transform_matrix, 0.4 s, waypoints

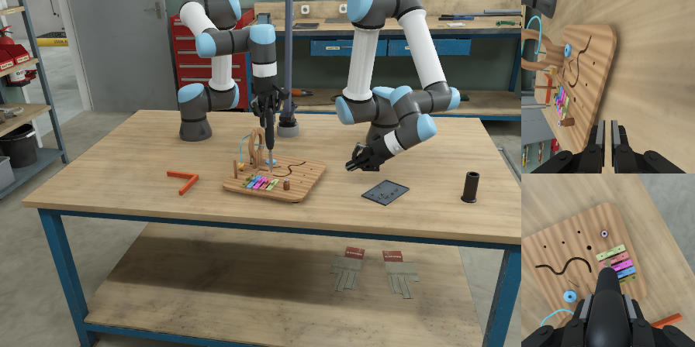R 516 19 264, 1 2 -100, 82 -57 0, 30. L 469 300 86, -15 -79 -60, -15 61 -77, 6. Camera 1915 318 796, -87 -21 -46, -21 98 -5
right matrix: 0.573 0.819 0.013 0.516 0.819 -0.573 0.017 0.019 0.021 0.001 -1.000 0.264; gripper: 0.030
left matrix: -0.977 -0.150 -0.150 0.469 0.027 0.614 -0.789 0.300 0.210 -0.775 -0.596 0.086; gripper: 0.006

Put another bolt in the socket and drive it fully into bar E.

right matrix: 0.659 0.752 0.020 0.538 0.752 -0.659 0.010 -0.036 0.021 0.008 -1.000 0.247; gripper: 0.021
left matrix: -0.917 0.377 -0.129 0.479 0.361 0.650 -0.669 0.313 -0.169 -0.660 -0.732 0.081; gripper: 0.008
